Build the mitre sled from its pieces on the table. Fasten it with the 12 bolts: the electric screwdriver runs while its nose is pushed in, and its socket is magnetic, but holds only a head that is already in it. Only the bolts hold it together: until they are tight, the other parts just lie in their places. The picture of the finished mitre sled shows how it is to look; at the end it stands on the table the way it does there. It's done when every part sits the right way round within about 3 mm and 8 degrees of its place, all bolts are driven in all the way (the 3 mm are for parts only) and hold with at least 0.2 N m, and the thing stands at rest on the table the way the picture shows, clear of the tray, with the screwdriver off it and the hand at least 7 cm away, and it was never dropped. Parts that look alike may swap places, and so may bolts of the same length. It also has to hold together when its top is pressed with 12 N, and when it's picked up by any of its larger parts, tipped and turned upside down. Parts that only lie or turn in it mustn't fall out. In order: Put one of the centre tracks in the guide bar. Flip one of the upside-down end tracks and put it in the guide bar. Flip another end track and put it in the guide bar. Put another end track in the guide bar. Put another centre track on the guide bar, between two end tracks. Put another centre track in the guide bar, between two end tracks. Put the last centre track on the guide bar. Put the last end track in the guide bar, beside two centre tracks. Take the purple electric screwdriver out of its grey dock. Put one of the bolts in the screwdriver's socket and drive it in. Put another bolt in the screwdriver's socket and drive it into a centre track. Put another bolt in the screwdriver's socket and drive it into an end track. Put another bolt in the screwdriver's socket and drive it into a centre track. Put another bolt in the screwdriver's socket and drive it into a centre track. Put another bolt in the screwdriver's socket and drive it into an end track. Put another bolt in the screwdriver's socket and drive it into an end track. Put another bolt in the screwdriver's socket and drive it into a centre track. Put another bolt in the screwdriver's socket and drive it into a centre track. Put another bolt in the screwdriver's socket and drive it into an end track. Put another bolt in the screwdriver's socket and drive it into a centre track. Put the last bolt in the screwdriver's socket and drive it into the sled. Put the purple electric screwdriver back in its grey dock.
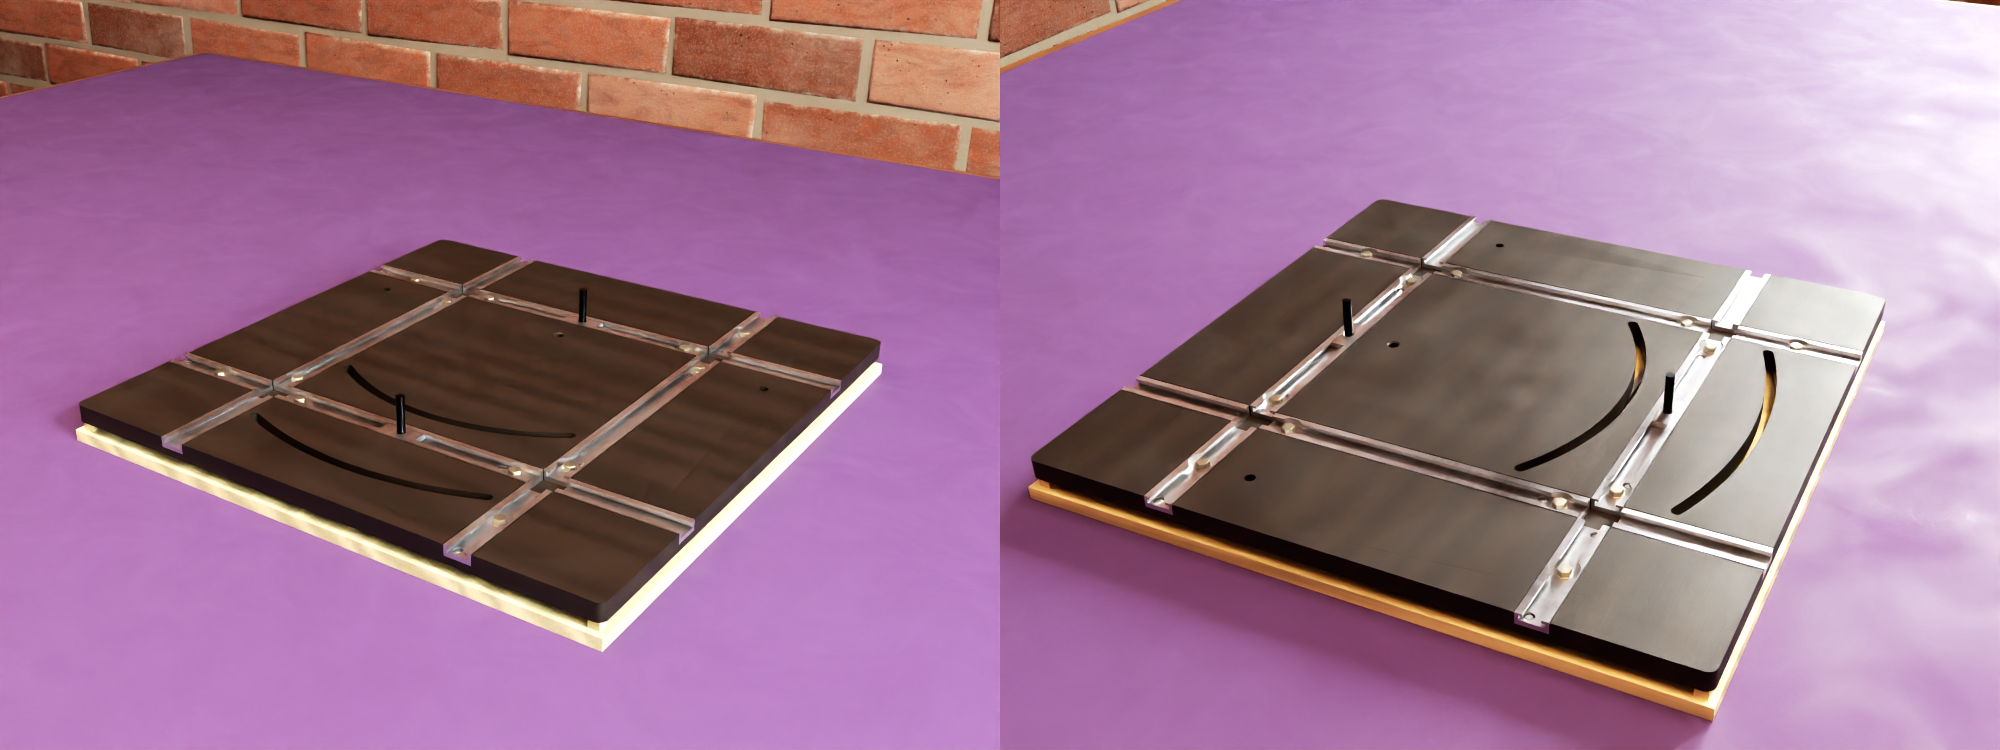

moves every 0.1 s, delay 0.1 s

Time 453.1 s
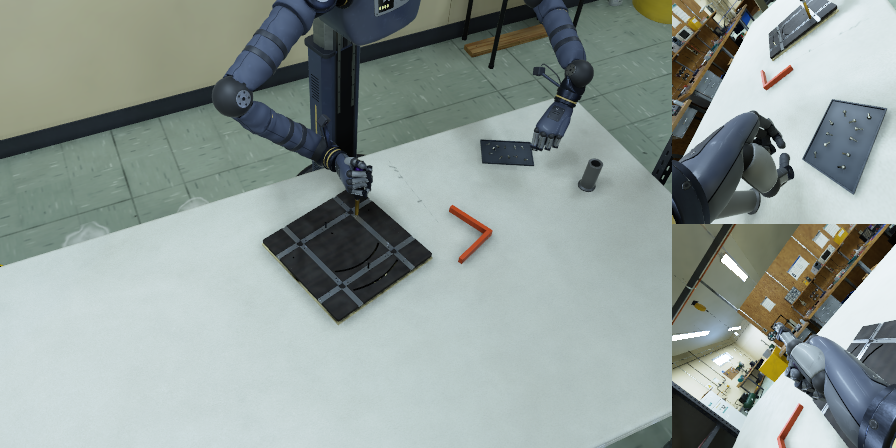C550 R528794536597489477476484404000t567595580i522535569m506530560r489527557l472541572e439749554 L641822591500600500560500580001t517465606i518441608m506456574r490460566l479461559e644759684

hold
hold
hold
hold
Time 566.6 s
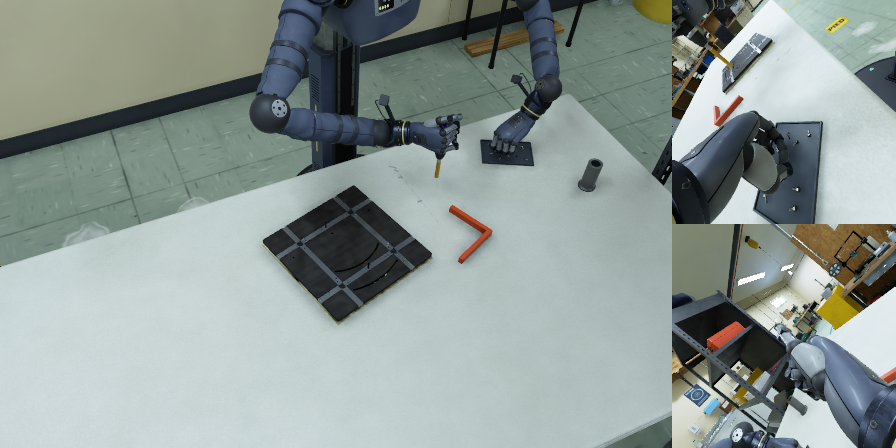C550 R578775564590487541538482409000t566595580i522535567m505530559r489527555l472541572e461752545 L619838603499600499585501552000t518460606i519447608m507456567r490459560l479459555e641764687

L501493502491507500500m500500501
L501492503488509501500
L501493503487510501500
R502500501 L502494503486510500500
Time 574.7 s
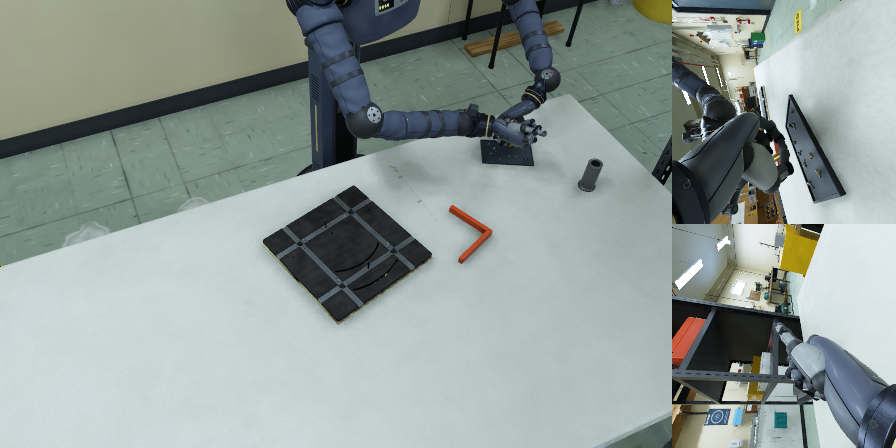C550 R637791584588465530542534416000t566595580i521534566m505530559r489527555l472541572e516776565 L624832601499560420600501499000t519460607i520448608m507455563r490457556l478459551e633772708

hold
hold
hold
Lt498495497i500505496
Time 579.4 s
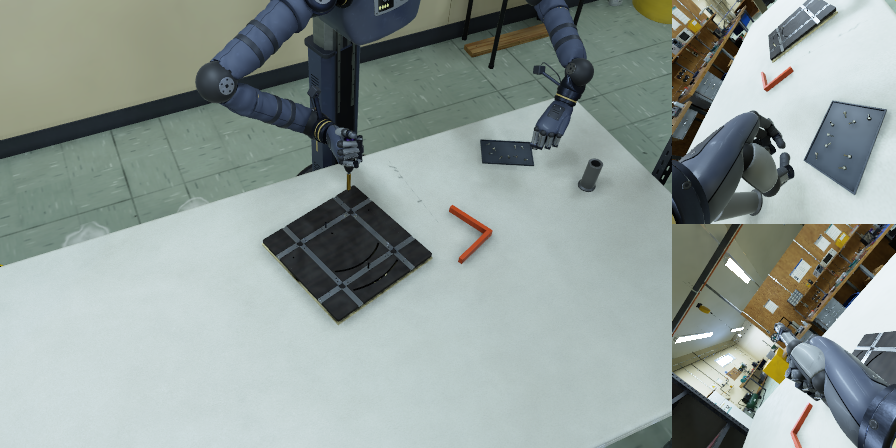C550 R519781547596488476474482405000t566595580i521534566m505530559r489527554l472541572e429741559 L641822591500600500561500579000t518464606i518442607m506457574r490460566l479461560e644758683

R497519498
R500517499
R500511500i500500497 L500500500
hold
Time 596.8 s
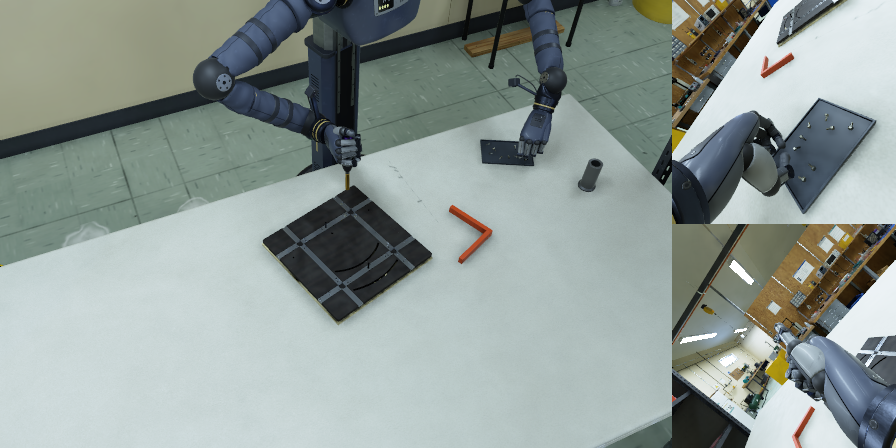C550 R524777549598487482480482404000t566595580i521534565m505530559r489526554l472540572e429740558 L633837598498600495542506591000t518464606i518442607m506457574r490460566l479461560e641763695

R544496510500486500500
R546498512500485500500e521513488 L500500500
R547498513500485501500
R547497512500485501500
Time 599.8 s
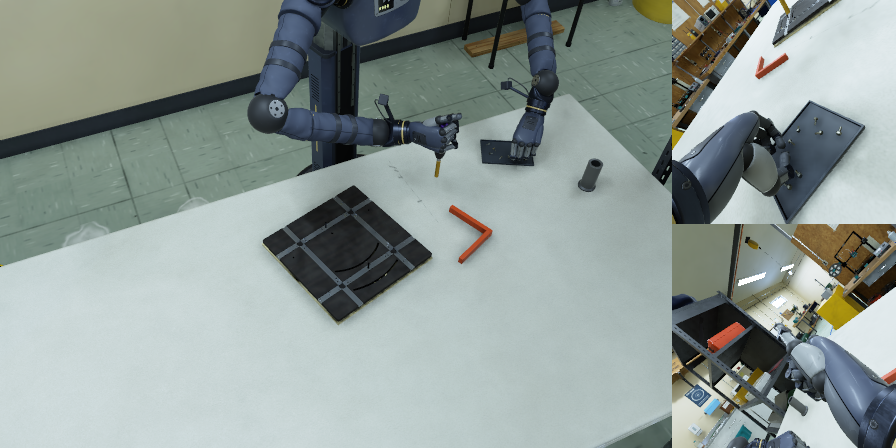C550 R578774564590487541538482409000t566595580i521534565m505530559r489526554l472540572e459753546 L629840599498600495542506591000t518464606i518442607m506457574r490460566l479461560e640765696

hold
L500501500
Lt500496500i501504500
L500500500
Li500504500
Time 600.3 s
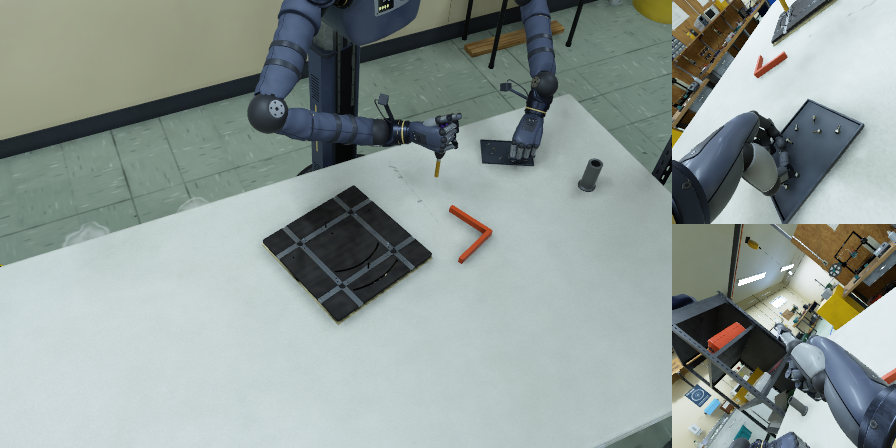C550 R578774564590487541538482409000t566595580i521534565m505530559r489526554l472540572e459753546 L629841599498600495542506591000t518461606i519444608m506457574r490460566l479461560e640765695

Lt500497500i500504500
Li500504500
Lt499497500
Lt500500499i500501499
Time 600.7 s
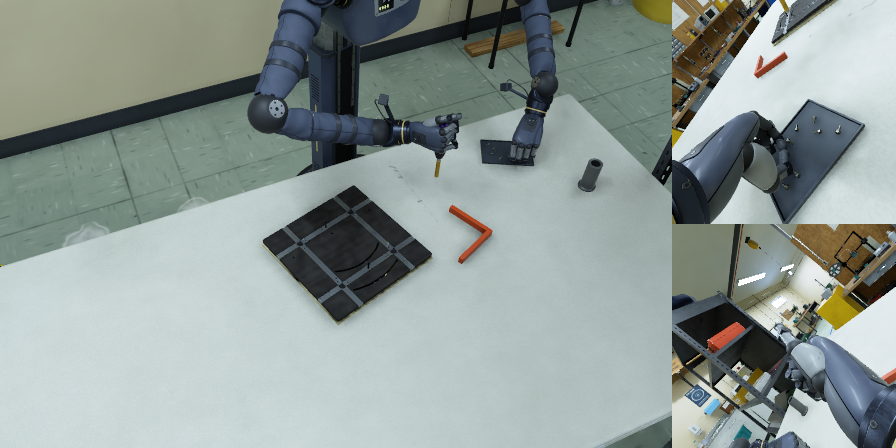C550 R578774564590487541538482409000t566595580i521534565m505530559r489526554l472540572e459753546 L629841599498600495542506591000t518460607i519447608m506457574r490460566l479461560e640765695

Lt500498498i500503498m500500498r500499498l500500498
Lm500500497r500500497
L500499500t501497498i501504498m500500497l501500497
L500494500t500497499i500503499m500500497r500500497
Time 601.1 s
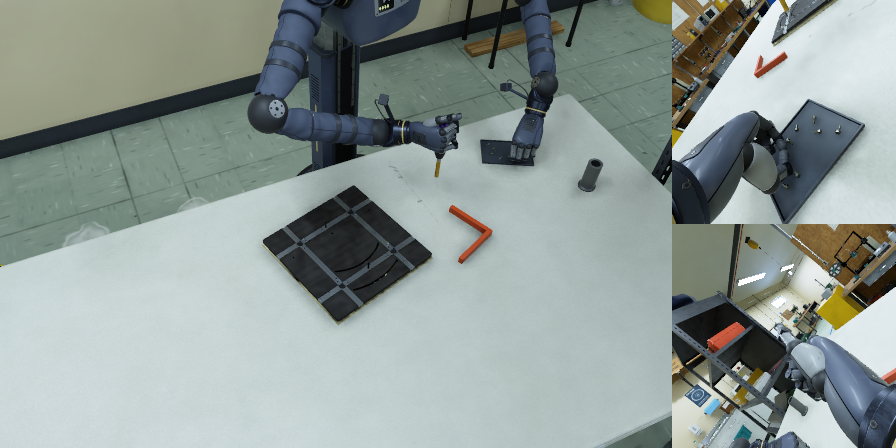C550 R578774564590487541538482409000t566595580i521534565m505530559r489526554l472540572e459753546 L629841599498600495542506591000t518460606i519447608m506457571r491460563l479461558e640765695

L500489500m500500497r500500497l501500498
L500491500t500498499m500500497l500500498
Lr499499498
L500499500m500499498l500499499
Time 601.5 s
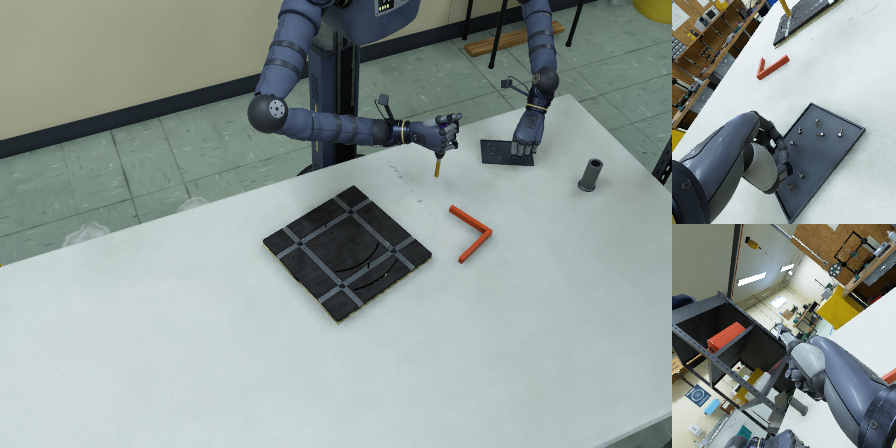C550 R578774564590487541538482409000t566595580i521534565m505530559r489526554l472540572e459753546 L629838599498600495542506591000t518460606i519447608m506457568r490459560l479461555e641764696

Lm500499499l500499499
Li500502499
Lm500500501
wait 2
L500499501500501500500
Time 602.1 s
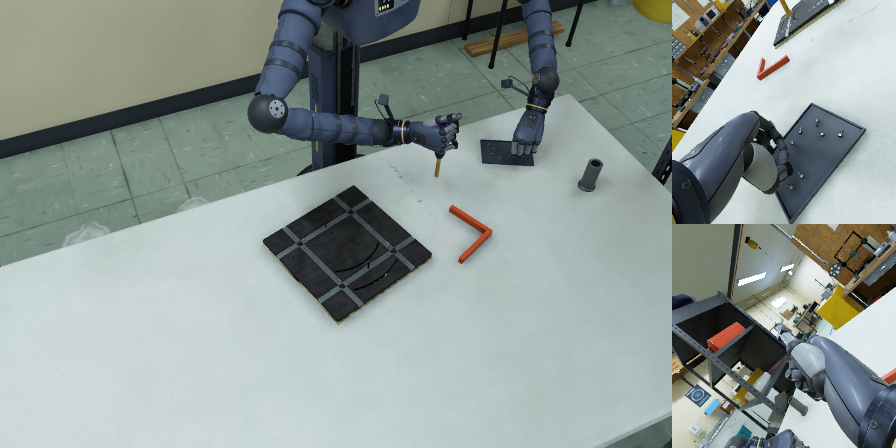C550 R578774564590487541538482409000t566595580i521534565m505530559r489526554l472540572e459753546 L629838599498600495542506591000t518460606i519447608m506456568r490459560l479460554e641764696

L500498501499503499500r500500501
L499496501497506498500
L498495502495509497500
L498494503494512496500
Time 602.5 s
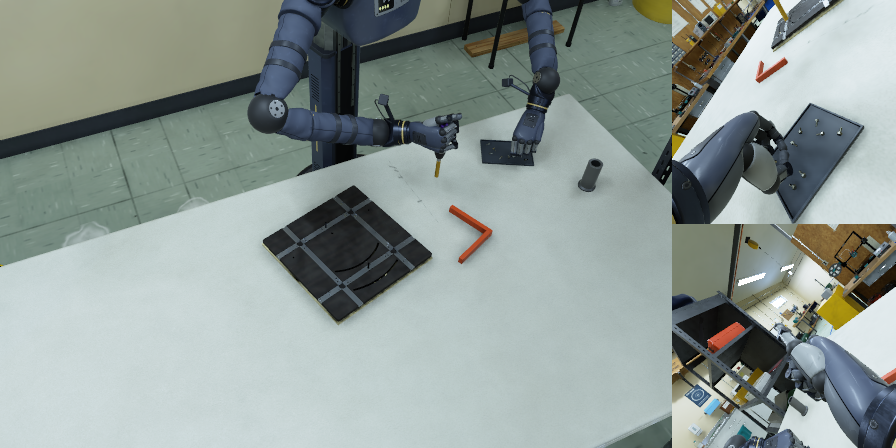C550 R578774564590487541538482409000t566595580i521534565m505530559r489526554l472540572e459753546 L629837599499600492548507588000t518460606i519447608m506456568r490459560l479460554e641763697

L498493503493514496500
L498494504492515495500
L498496504492515495500
R501500500 L497496503492515495500
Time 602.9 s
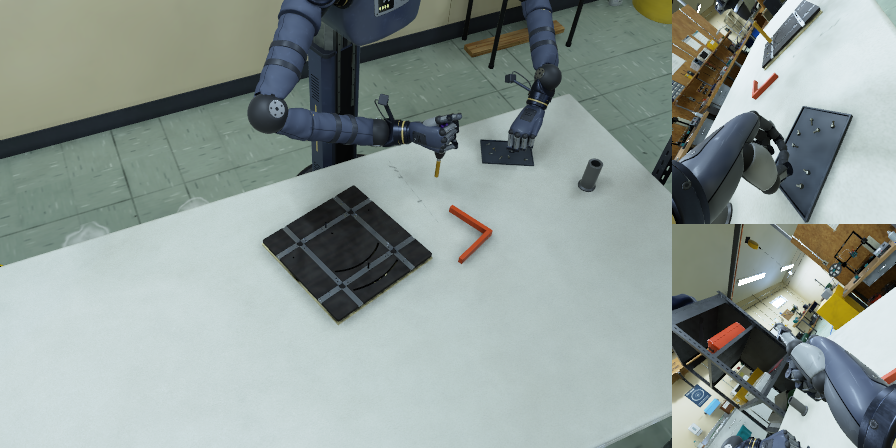C550 R578774564590487541538482409000t566595580i521534565m505530559r489526554l472540572e459753546 L628834600504598481565512575000t518460606i519447608m506456568r490459560l479460554e640764700

R503501500501500500500 L497497503491514495500
R509501501504500500500 L497497504491514495500
R518502501509499500500e518505498 L498498504491514495500
R528503500513499501500 L498498504490514495500
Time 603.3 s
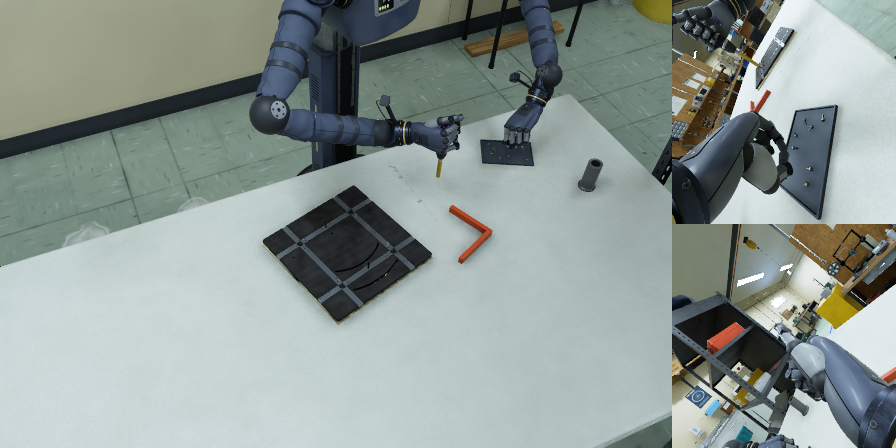C550 R581774564590484540538486409000t566595580i521534565m505530559r489526554l472540572e463755545 L627832601506594467581515557000t518460606i519447608m506456568r490459561l479460554e639765702

R536505500516499501500 L498499504489514495500
R540507503517499500500 L498501504489513495500
R543508506517499500500e541517503 L498501504489512494500
R545509508516499500500 L498501504488512494500
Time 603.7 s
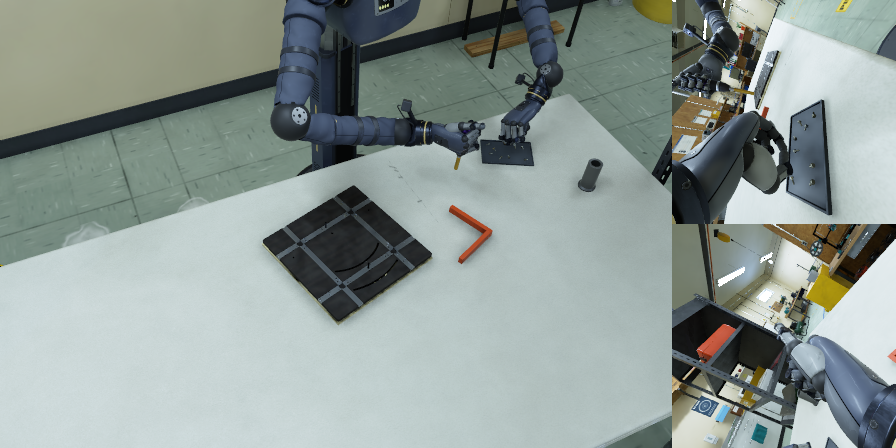C550 R597777565589474537540508409000t566595580i521534565m505530559r489526554l472540572e479762546 L626832602505587451592516537000t518460606i519447608m506456568r490459561l479460554e637767705

R546510512514500501500 L498502505487512494500
R547510516512500501500e545515514 L498502504487511494500
R547510519510500501500 L498503504487510494500t501498499
R545510521508500501500e545512520 L498504504486509494500
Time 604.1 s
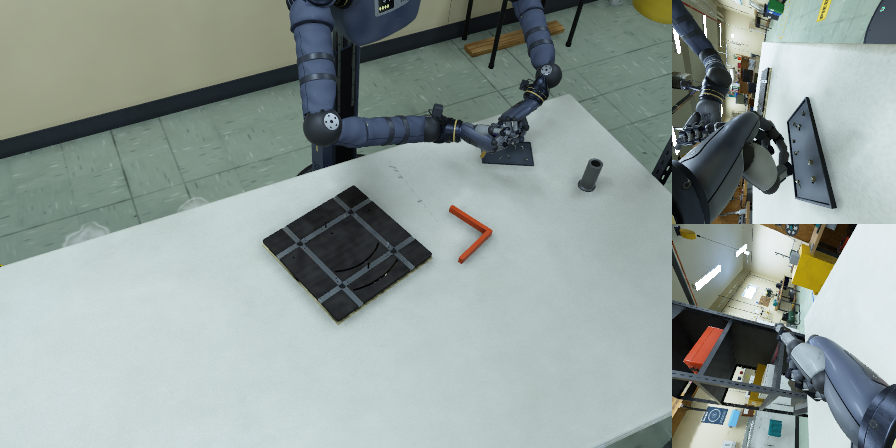C550 R617781571588467533542525413000t566595580i521534565m505530559r489526554l472540572e498769552 L625832603503576435598512518000t518460606i519447608m506456568r490459561l479460554e634770708

R542509523507500501500 L497505504486508494500
R536508522505500501500 L497505504485508494500
R525510518e527507518 L497505504486507494500
R514512514501500501500 L498505503488505495500
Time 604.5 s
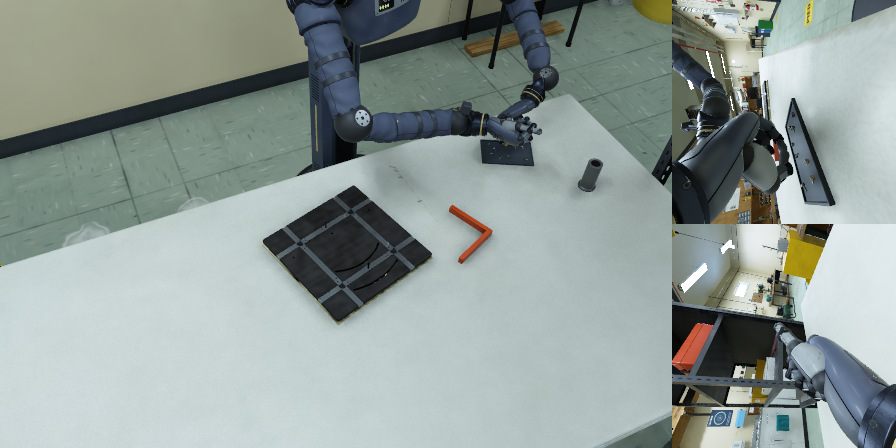C550 R634785580588464530542533416000t566595580i521534565m505530559r489526554l472540571e513773561 L624834604500560420600505504000t518460606i519447608m506456568r490459561l479460554e630774711

R505513512 L498503502491503496500
R501513510 L499502501495501497500
R500509507
R500505503 L499500500499500500500t500498499i500502498
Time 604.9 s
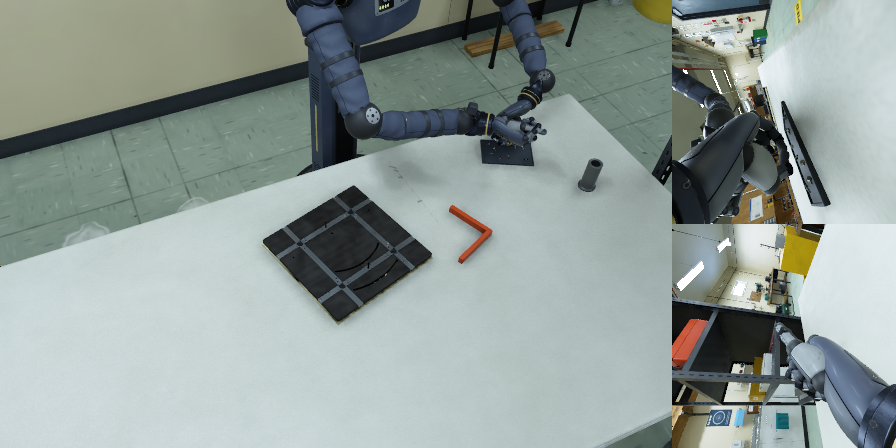C550 R636790585588464530542534416000t566595580i521534565m505530559r489526554l472540571e516776566 L623835605500551414600500500000t518460606i519447608m506456568r490459561l479460554e628776712

hold
hold
R499499501 L500500500
hold
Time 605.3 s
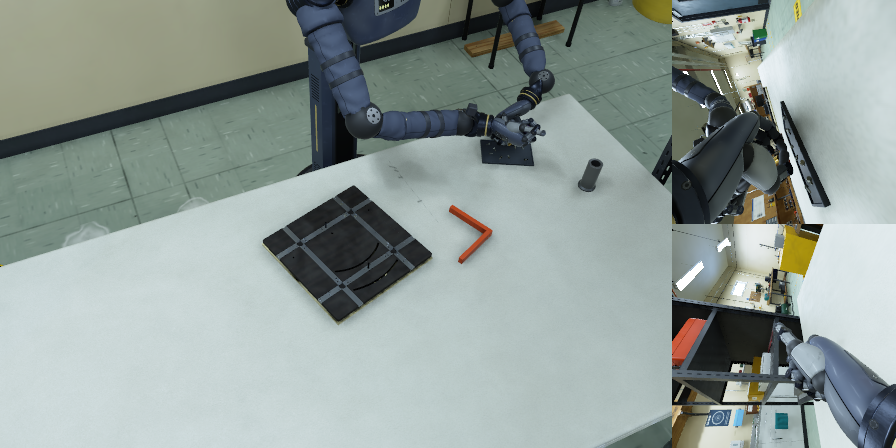C550 R636791585588464530542534416000t566595580i521534565m505530559r489526554l472540571e516776566 L623835604500550413600500500000t518460606i519447608m506456568r490459561l479460554e628776712

hold
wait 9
Lt500497499
Lt500495498i501505497m500500499r500499498l500500499
L499499500m500500497l500499498
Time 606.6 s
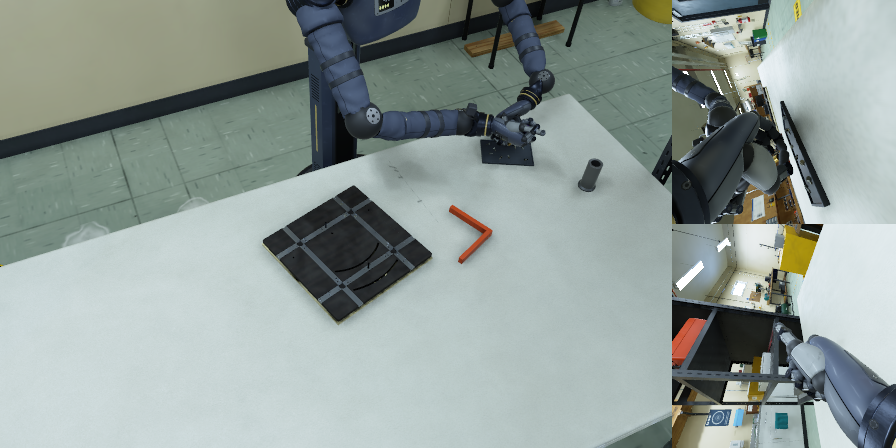C550 R636791585588464530542534416000t566595580i521534565m505530559r489526554l472540571e516776566 L623835604500550413600500500000t518460606i519447608m506456568r490459560l479460554e628776712

L499498499r500499497
L499497498m500500497l500499498
L499497498m500499498r500499498
L499498498m500499498r500499498
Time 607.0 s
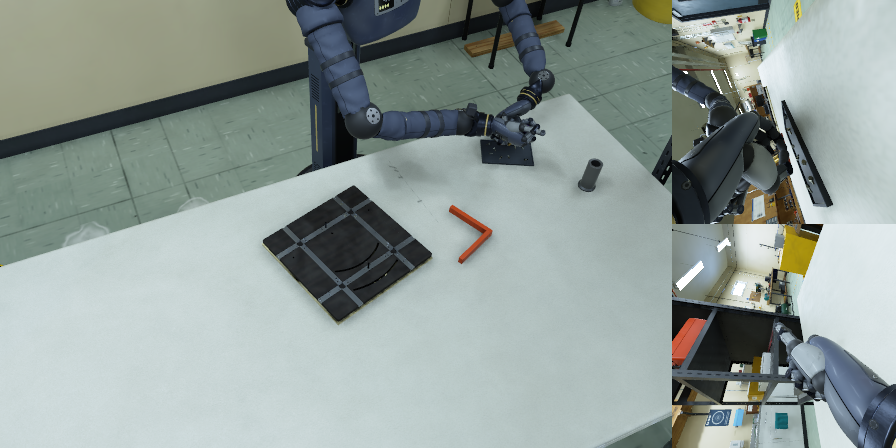C550 R636791585588464530542534416000t566595580i521534565m505530559r489526554l472540571e516776566 L623834604500550413600500500000t518460606i519447608m506456564r490458557l478459552e628776712

L500498498l500500499
L500498498
R500500500501500500500 L500498497
L499499497
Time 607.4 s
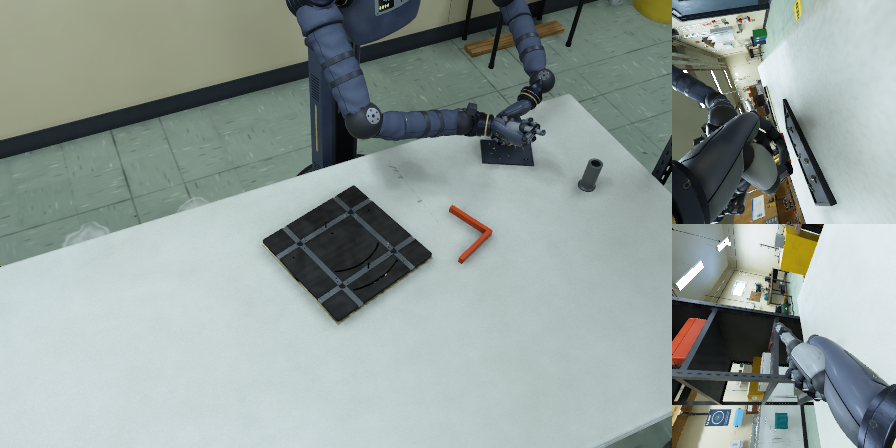C550 R636791585588464530542534416000t566595580i521534565m505530559r489526554l472540571e516776566 L623834603500550414600500500000t518460606i519447608m506455563r490457556l478458551e628776711

L499500497
L499500497t500495497
R500499501 L500500498
L500500498
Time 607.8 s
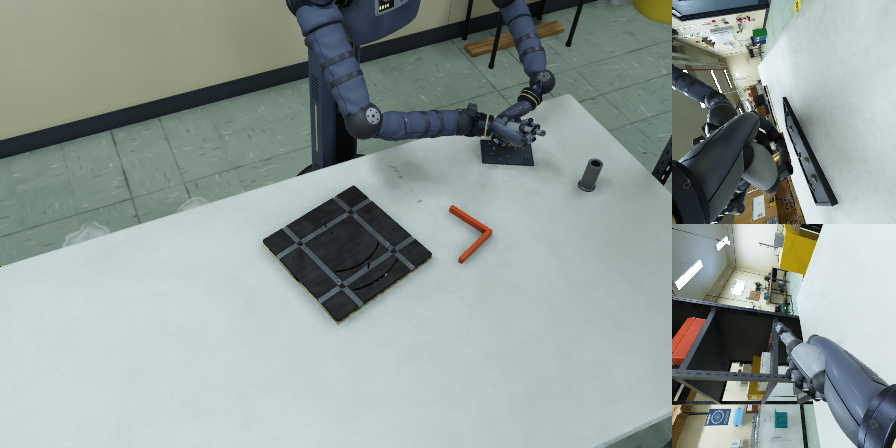C550 R636791585588464530542534416000t566595580i521534565m505530559r489526554l472540571e516776566 L623834602500550413600500500000t518460606i519448608m506455563r490457556l478458551e628776711

hold
hold
hold
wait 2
L499499500502500500500t500494497i501506497
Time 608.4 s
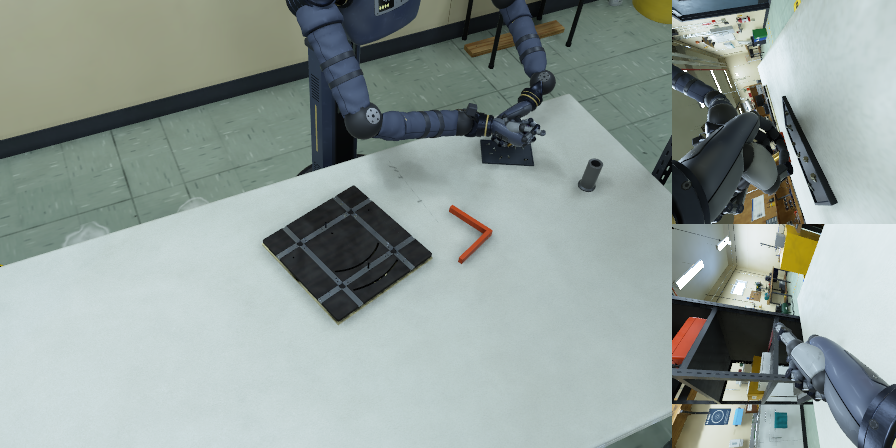C550 R636791585588464530542533416000t566595580i521534565m505530559r489526554l472540571e516776566 L623834602500550413600500500000t518460606i519448608m506455563r490457556l478458551e628776710

L499499500504500500500i501506496
L500499501506500500500t500493496
L500498502510500500500
L500497502513500500500
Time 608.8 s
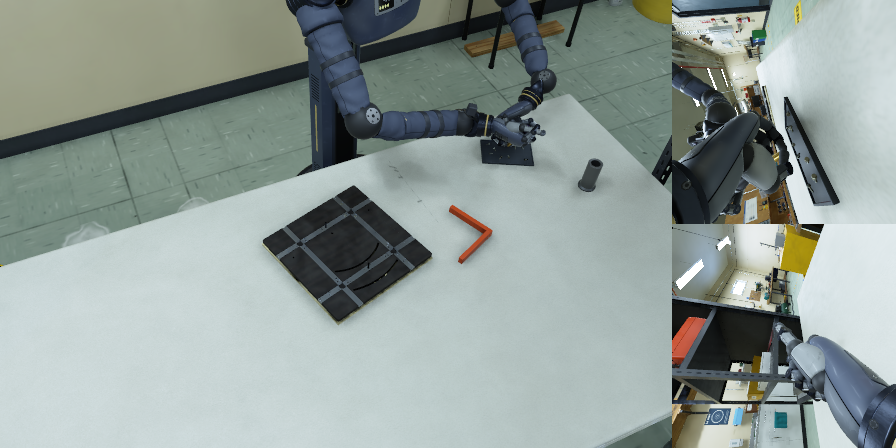C550 R636791585588464530542534416000t566595580i521534565m505530559r489526554l472540571e516776566 L623834603500558419600501500000t518460606i519448608m506455563r490457556l478458551e631774709

L500497501514500500500
L500498501512500500500
L500498501508500500500
L500499501504500500500
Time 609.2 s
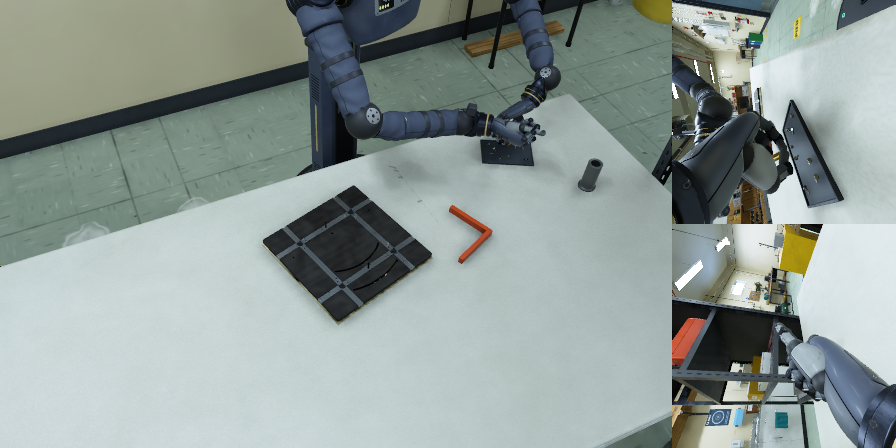C550 R636791585588464530542534416000t566595580i521534565m505530559r489526554l472540571e516776566 L623833603500571430600501500000t518460606i519448608m506455563r490457556l478458551e635770706

L499499500
L499498499497500500500
L499497498494500500500
L499496498492500500500
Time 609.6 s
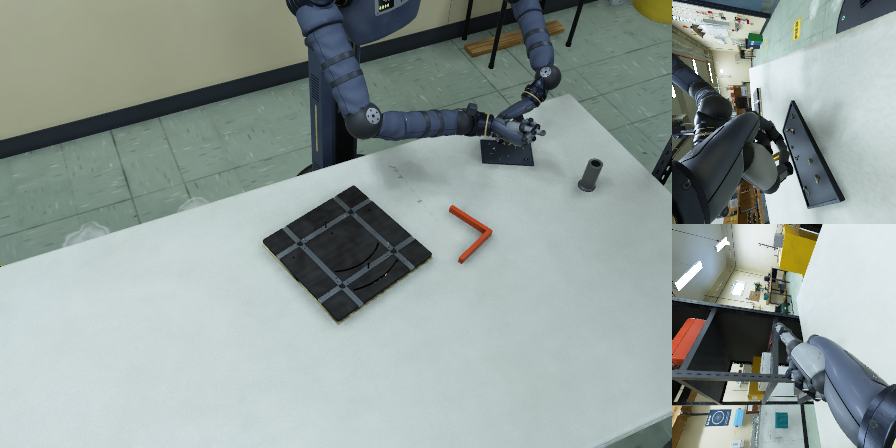C550 R636791585588464530542534416000t566595580i521534565m505530559r489526554l472540571e516776566 L623833603500569428600501500000t518460606i519447608m506455563r490457556l478458551e634770707

L499495497491500500500
L500495497492500500500
L500495497494500500500
L500495497496500500500
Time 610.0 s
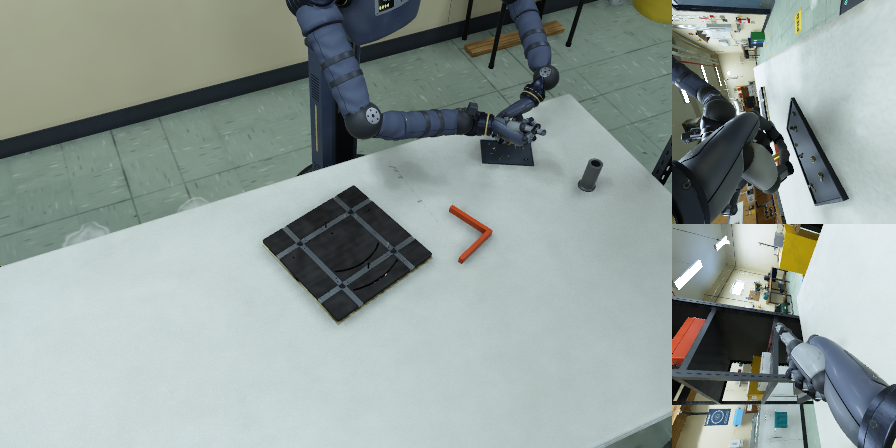C550 R636791585589465530542534416000t566595580i521534565m505530559r489526554l472540571e516776565 L623832602500561421600500500000t519460606i519447608m506455563r490457556l478458551e632772709

hold
hold
hold
Lt499494497
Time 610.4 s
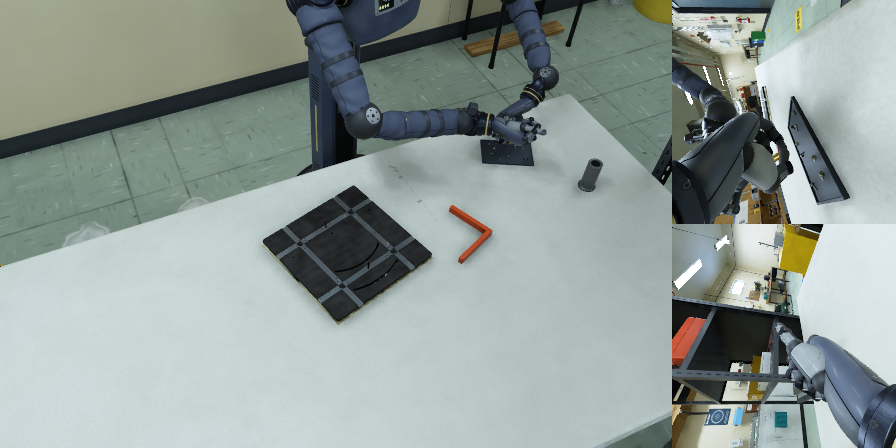C550 R636790585589465530542534416000t566595580i521534565m506530559r489526554l472540571e516776565 L623832602499560420600501500000t519459606i519448608m506455563r490457556l478458551e632772709

L499497499t499496498i501504497
L500498499t499497499i501504498
L500499500m500500501r500500501l501500501
L500501501t499498499i501503498
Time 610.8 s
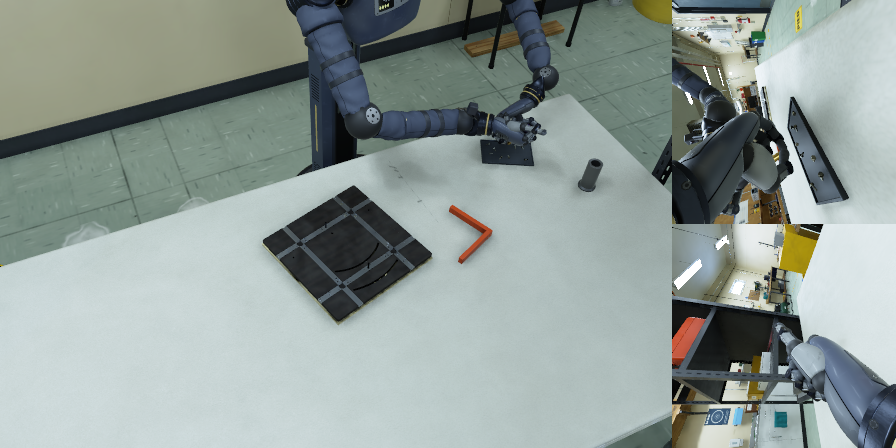C550 R636791585589465530542534416000t566595580i521534565m506530559r489526554l472540571e516776565 L623832602499560420600501500000t519459606i519448608m506455563r490457556l478458551e632772709

L500503502m500501502r500501502l501501502
L500505503i500502498m500501502
R499500500500501499500 L500507505t499499499m500501503r500501502l500501502
R500499500 L499508506i500502499
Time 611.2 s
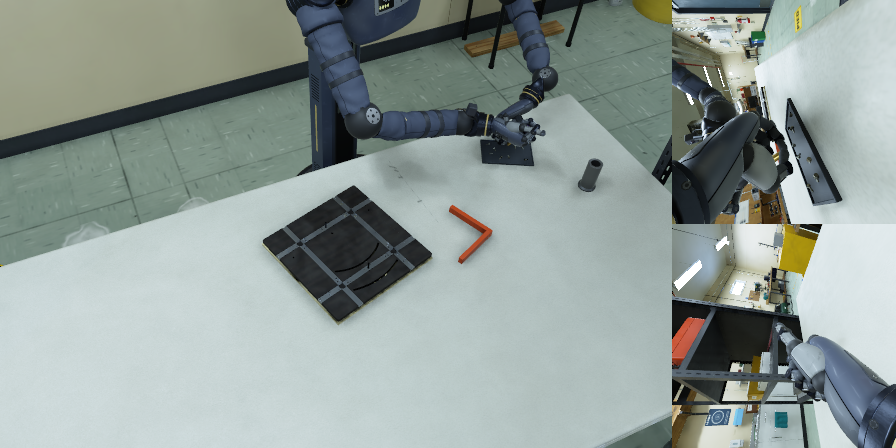C550 R636792585588464530542534416000t566595580i521534565m505530559r489526554l472540571e516777566 L623834603500559420600501500000t518460606i519447608m506456565r490458558l478459553e631773710

L499507505m500500502r500500502
L499505503m500500502l501500501
L500502502r500500502l501500501
Ll501500501
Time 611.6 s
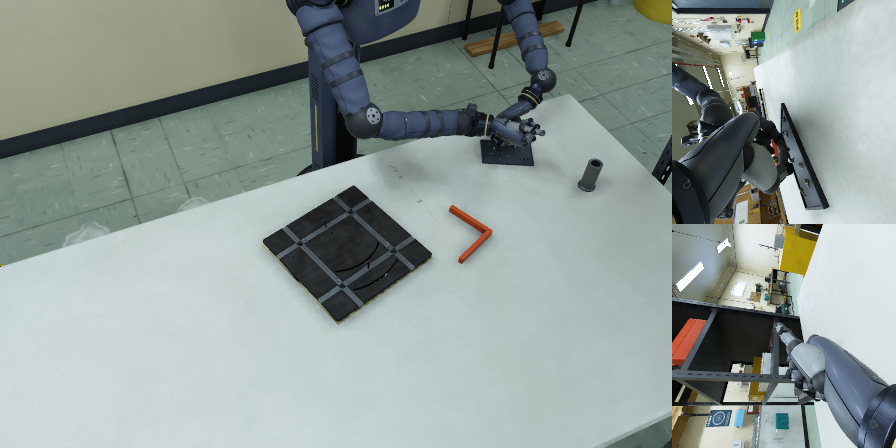C550 R636791585588464529542534416000t566595580i521534565m505530559r489526554l472540571e516777566 L623836605499560420600501500000t518460606i520449607m507456568r490458560l479460554e630774710

Lm500500501l500500501
hold
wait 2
R500498499 L499500501
R500495497 L500498504t500501500i500498500m500500502r500501501l500500501
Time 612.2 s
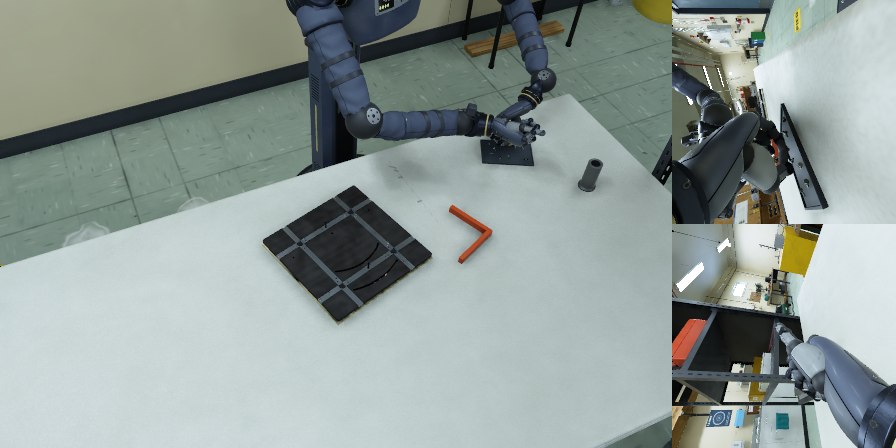C550 R636791585588463529542534416000t566595580i521534565m505530559r489526554l472540571e516777566 L623836605500560420600501500000t518460606i520449607m507456569r490458561l479460555e630773711

R498491494500500501500 L500495506501499500500t500503500i499495500m500501503r500502503l500500502
R490487488499502502500e491492486 L502492506502497500500t500505501i499493501m500500505r500502504
R480487482498504503500 L503490504503494500500m500500503l500500502
R467490479496506504500 L504489499506490500500m500500502r500500502
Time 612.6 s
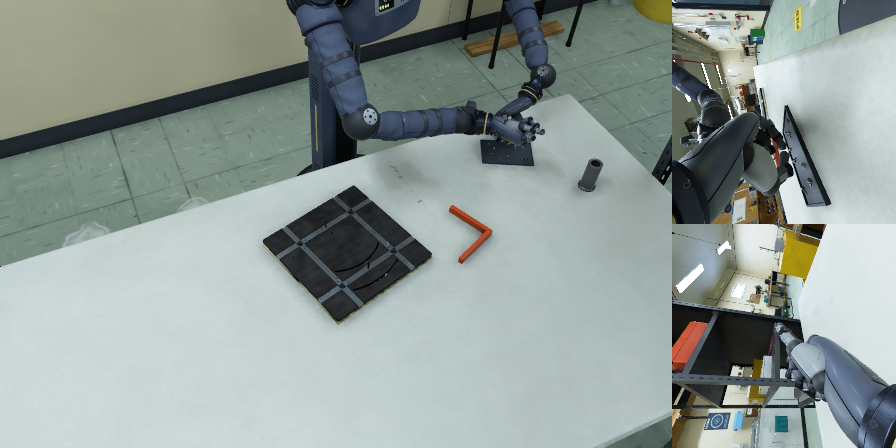C550 R632787580590466527539534414000t566595580i521534565m505530559r489526554l472540571e511774561 L624833608503562421600500505000t518464606i519442608m507457573r490461565l478460557e632770714

R457492477495508505500e463493480 L504490494508487501500t500501500r500499501l500501502
R452495477494509505500 L505490492509486501500
R451496477494510505500e460491484 L505490492509485502500
R451497477494510505500 L506490491509485503500
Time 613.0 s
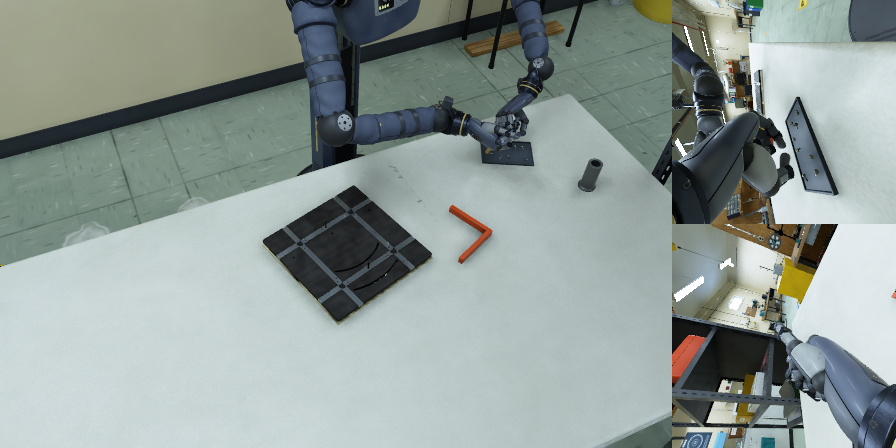C550 R613785569595475517524528407000t566595580i521534565m505530559r489526554l472540571e494771553 L627830605517572432597500525000t518465606i519441608m507457574r490460566l478461559e636765714

R453496476494510505500 L506491490510486503500
R454496476494510505500e462489491 L507491490510486504500
R453497476494510504500 L508491491510486505500
R452498477494510504500e462487496 L508492491511487506500
